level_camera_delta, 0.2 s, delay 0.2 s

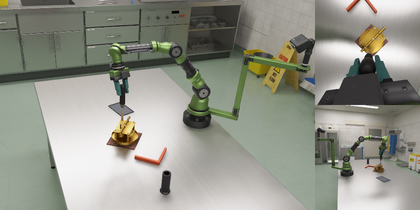R -128 816 1546, 19 96 -21, -75 1 -66, 38. Camera 1079, 3 50 87, 100 -7 0

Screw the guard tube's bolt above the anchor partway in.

R500504500500500500462
